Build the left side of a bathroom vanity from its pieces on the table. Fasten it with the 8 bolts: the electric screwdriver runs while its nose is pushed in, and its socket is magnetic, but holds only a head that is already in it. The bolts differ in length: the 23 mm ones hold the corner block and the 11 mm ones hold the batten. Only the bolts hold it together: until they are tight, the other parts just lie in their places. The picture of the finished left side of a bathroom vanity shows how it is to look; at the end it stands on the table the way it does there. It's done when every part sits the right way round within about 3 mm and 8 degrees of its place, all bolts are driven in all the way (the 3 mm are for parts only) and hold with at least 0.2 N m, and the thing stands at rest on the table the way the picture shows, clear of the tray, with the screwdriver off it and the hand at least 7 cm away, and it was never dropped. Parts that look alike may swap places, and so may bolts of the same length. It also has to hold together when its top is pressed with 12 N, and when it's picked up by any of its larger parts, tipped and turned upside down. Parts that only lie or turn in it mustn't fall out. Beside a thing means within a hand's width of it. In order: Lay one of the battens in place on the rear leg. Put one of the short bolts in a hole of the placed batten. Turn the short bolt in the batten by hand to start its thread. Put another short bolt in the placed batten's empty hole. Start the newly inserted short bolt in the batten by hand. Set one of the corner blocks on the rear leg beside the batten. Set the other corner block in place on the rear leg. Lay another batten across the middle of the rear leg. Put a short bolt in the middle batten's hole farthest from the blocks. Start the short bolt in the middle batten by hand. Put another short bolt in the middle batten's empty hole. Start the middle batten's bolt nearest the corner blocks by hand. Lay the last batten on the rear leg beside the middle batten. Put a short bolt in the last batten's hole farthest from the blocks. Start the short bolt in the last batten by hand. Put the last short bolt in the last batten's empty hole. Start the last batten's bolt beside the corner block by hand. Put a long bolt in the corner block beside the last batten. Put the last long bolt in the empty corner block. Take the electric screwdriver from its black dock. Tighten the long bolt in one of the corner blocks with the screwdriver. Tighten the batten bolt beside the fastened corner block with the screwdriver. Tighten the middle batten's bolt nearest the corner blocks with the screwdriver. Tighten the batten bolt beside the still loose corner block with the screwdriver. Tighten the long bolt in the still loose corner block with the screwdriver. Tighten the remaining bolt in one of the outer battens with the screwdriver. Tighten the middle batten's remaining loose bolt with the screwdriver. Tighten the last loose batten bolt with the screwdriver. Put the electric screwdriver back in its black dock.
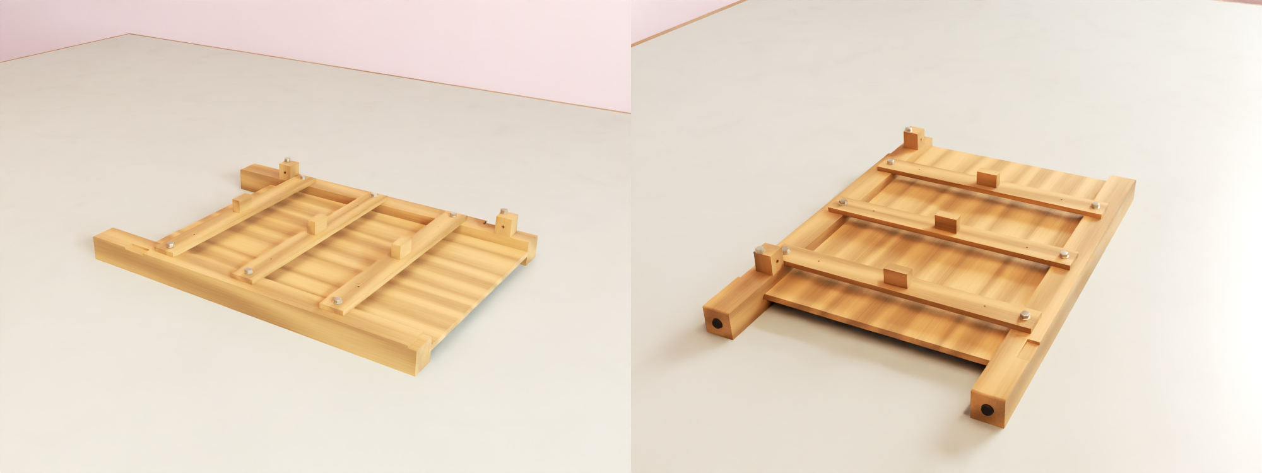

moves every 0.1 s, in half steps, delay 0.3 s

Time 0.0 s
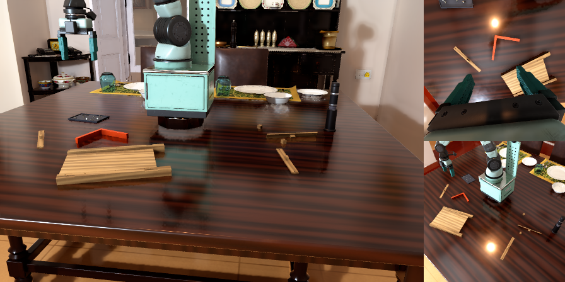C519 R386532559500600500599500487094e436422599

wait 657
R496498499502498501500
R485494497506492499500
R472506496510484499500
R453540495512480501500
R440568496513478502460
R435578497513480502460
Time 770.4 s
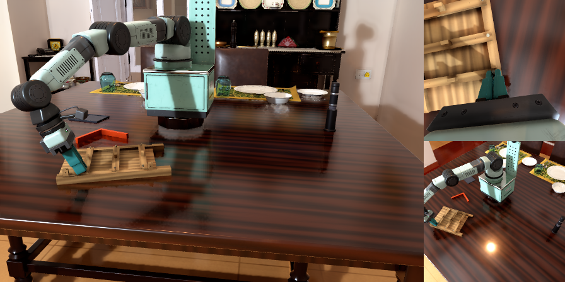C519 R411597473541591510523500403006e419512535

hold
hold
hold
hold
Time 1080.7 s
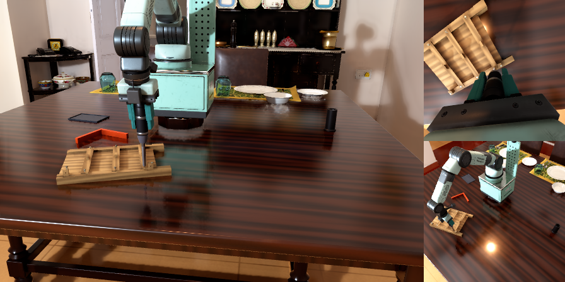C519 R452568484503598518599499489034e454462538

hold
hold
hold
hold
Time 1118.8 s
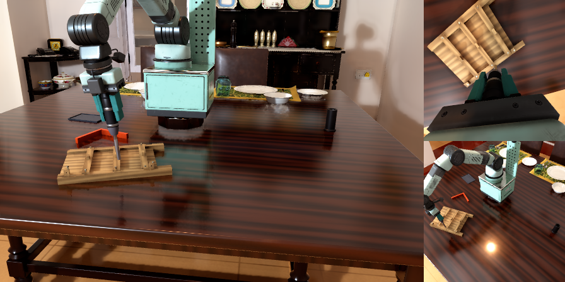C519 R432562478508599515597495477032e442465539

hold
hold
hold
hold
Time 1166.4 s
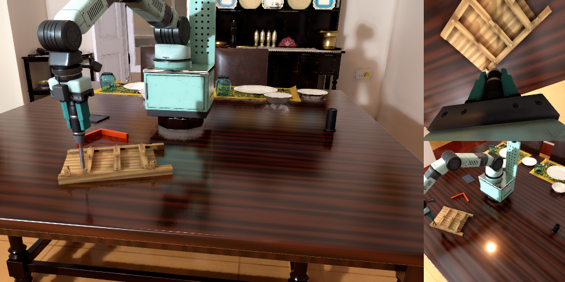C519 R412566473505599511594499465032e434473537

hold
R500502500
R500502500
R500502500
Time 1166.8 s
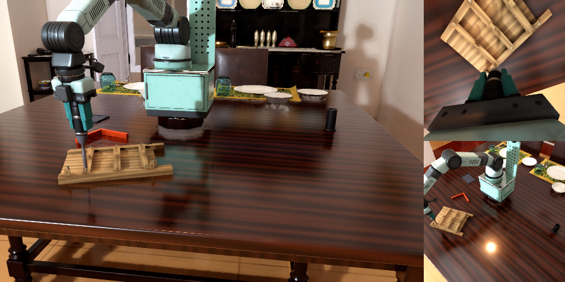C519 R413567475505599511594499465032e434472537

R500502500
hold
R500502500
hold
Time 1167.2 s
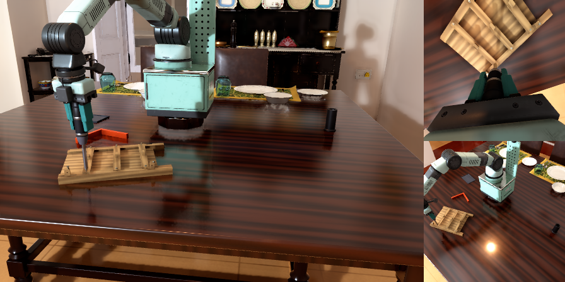C519 R413568475505599511594499465032e434472537

hold
hold
R500500500
hold
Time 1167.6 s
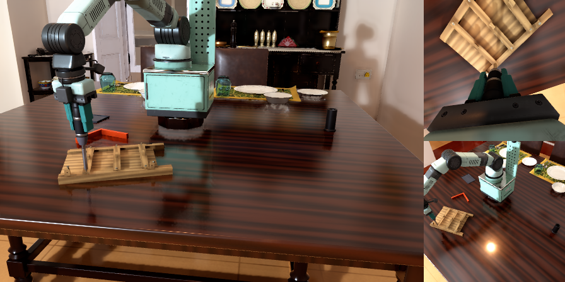C519 R413568475505599511594499465032e434472537

hold
hold
hold
hold
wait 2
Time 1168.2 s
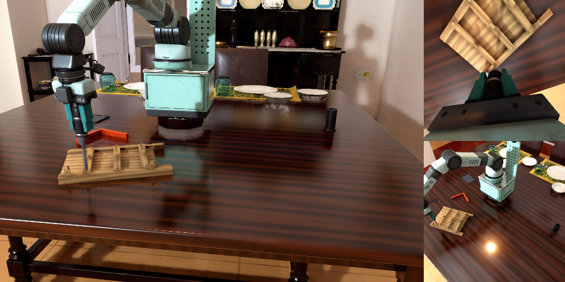C519 R413568475505599511594499465032e434472537

hold
hold
hold
hold
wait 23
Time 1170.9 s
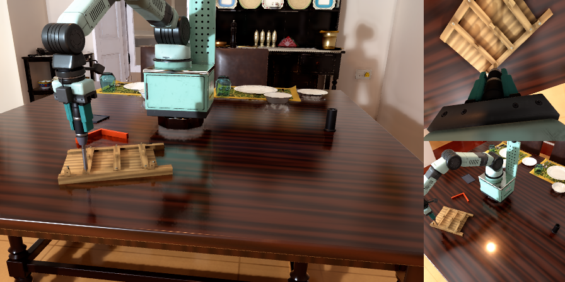C519 R413568475505599511594499465032e434472537

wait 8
R500504500
R500508500
R499510502
R499510502
R502510501
R502510501
hold
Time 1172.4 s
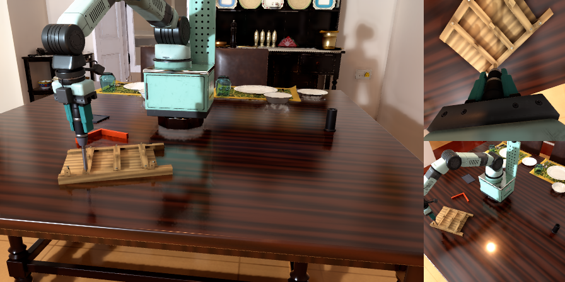C519 R413568475505599511594499465032e434472537

hold
R499510502
hold
hold
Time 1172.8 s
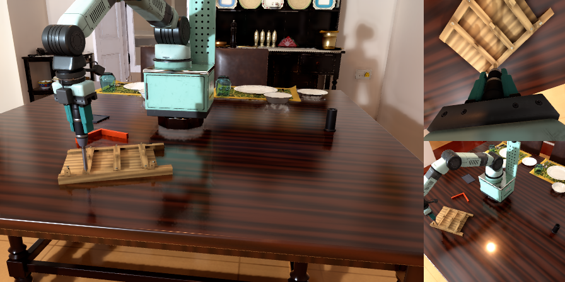C519 R413569475505599511594499465032e434473537

hold
R502508501
hold
hold
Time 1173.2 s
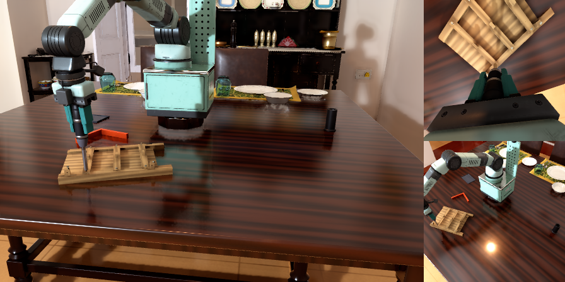C519 R413569475505599511594499465032e434473537

hold
R500508500
hold
hold
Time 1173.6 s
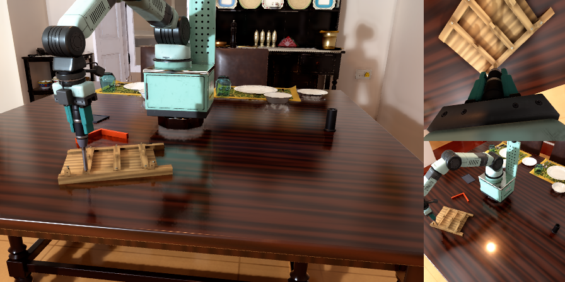C519 R413569475505599511594500465032e434473537

R501508503
hold
R500508500
R500508500502500501500
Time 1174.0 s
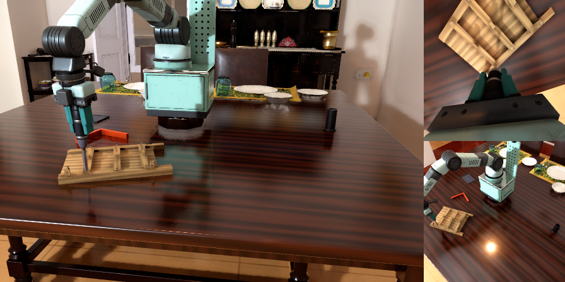C519 R413569475505599511594499465032e434473537

hold
hold
R499508502
hold
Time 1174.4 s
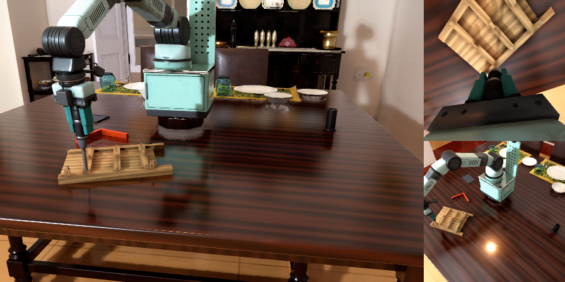C519 R413569474504599511594500465032e434473536

hold
R501510503
hold
hold
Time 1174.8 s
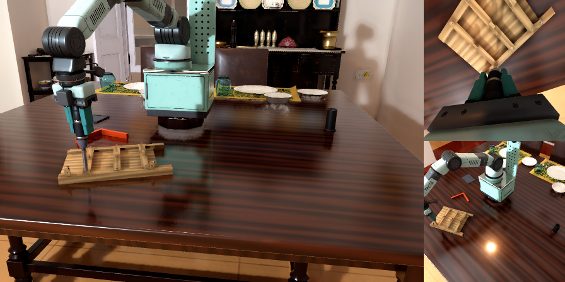C519 R413570474505599511594500465032e434473536

R499506502
R499508502
hold
hold
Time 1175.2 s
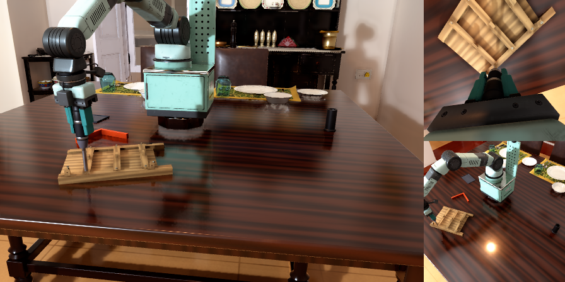C519 R413570475504599511594500465032e434473536

hold
hold
R499510502
hold
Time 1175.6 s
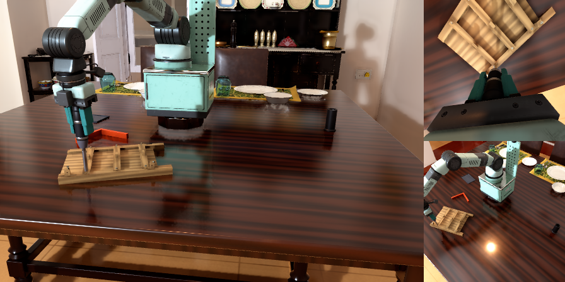C519 R413570475504599511594500465032e434474536

hold
R501508503
hold
hold
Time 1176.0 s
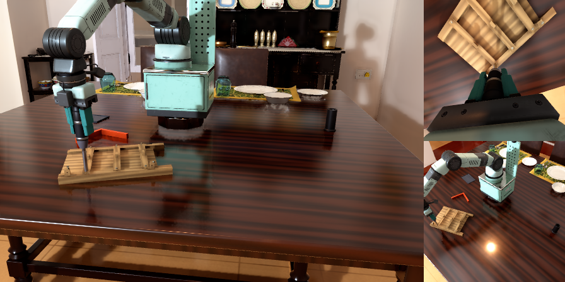C519 R413570474504599511594500465031e434474536

hold
hold
hold
hold
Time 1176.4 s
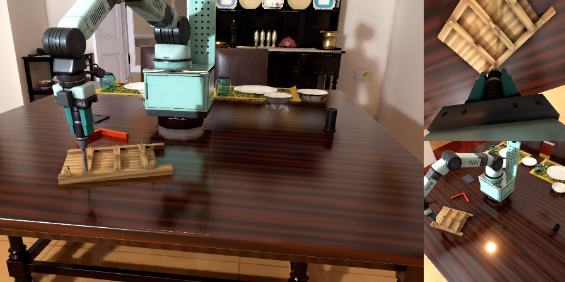C519 R413570474504599511594500465031e434473536

hold
hold
hold
hold
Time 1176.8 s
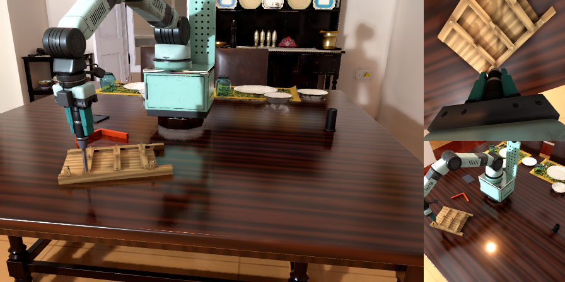C519 R413570474504599511594500465031e434473536

hold
hold
hold
hold
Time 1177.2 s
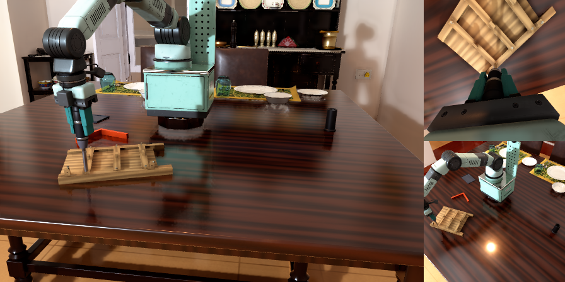C519 R413570474504599511594500465031e434473536

hold
hold
hold
hold
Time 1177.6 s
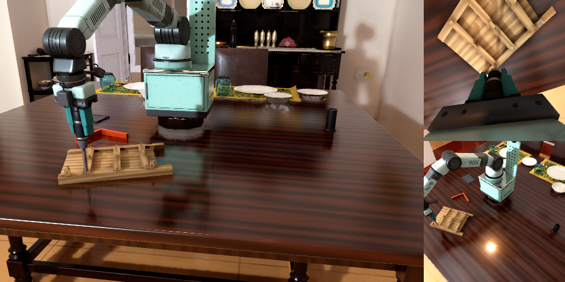C519 R413570474504599511594500465031e434473536

hold
hold
hold
hold
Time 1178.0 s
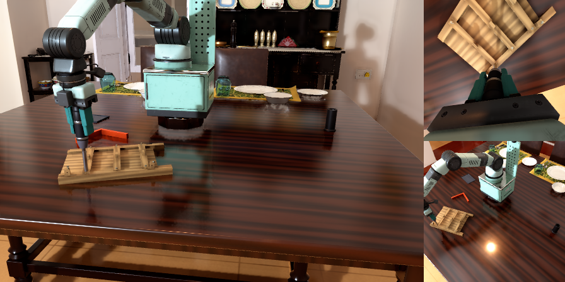C519 R413570474504599511594500465031e434473536

hold
hold
hold
hold
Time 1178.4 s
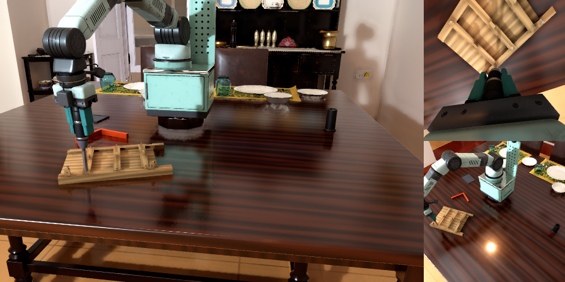C519 R413570474504599511594500465031e434473536

hold
hold
hold
hold
